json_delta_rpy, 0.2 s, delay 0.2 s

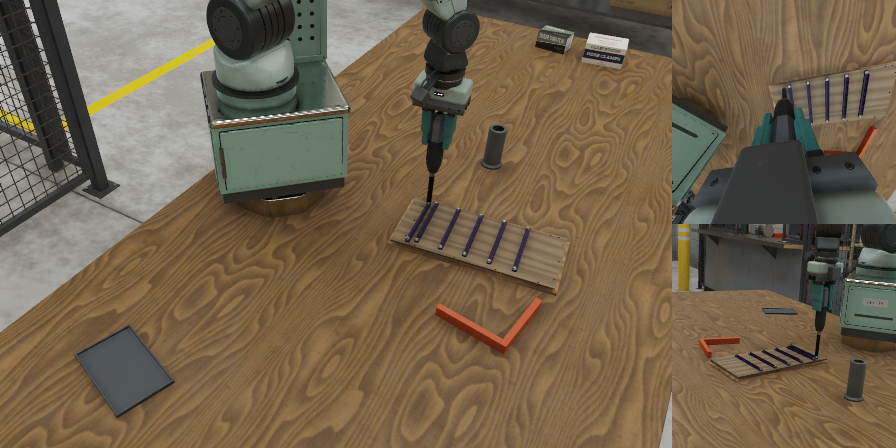R 141 288 175, -2 2 -100, 62 78 0, 30. Camera 1068 -148 809, -74 19 -65, 24 97 1

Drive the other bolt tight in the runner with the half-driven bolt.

{"arm": {"grip": 0.00}}
